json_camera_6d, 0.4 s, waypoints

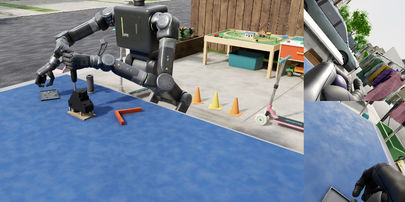R -582 -73 1778, -4 94 33, -91 10 -40, 0, tips 18 37 106, 19 57 108, 6 44 74, -10 40 66, -21 39 60. L -435 -223 1564, -94 -24 26, 32 -25 92, 0, tips 37 -64 103, 19 -35 71, 5 -34 70, -9 -30 66, -22 -31 61. Base. Camera 1423, 0 -93 -38
{"right": {"position": [-0.582, -0.073, 1.778], "rotation": [0.407, 0.321, -0.855, -0.913, 0.097, -0.397], "gripper": 0.000, "thumb": [0.018, 0.037, 0.106], "index": [0.019, 0.057, 0.108], "middle": [0.006, 0.044, 0.074], "ring": [-0.010, 0.040, 0.066], "little": [-0.021, 0.039, 0.060]}, "left": {"position": [-0.435, -0.223, 1.564], "rotation": [0.152, -0.939, -0.307, 0.316, -0.248, 0.916], "gripper": 0.000, "thumb": [0.037, -0.064, 0.103], "index": [0.019, -0.035, 0.071], "middle": [0.005, -0.034, 0.070], "ring": [-0.009, -0.030, 0.066], "little": [-0.022, -0.031, 0.061]}, "base": [0.000, 0.000, 0.000]}

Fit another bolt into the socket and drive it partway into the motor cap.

{"right": {"position": [-0.584, -0.050, 1.792], "rotation": [0.390, 0.344, -0.854, -0.919, 0.083, -0.386], "gripper": 0.000, "thumb": [0.018, 0.037, 0.106], "index": [0.019, 0.056, 0.108], "middle": [0.006, 0.044, 0.074], "ring": [-0.010, 0.040, 0.066], "little": [-0.021, 0.039, 0.060]}, "left": {"position": [-0.434, -0.214, 1.566], "rotation": [0.154, -0.934, -0.324, 0.313, -0.265, 0.912], "gripper": 0.000, "thumb": [0.035, -0.066, 0.102], "index": [0.021, -0.046, 0.055], "middle": [0.005, -0.044, 0.060], "ring": [-0.011, -0.041, 0.053], "little": [-0.022, -0.041, 0.048]}, "base": [0.000, 0.000, 0.000]}
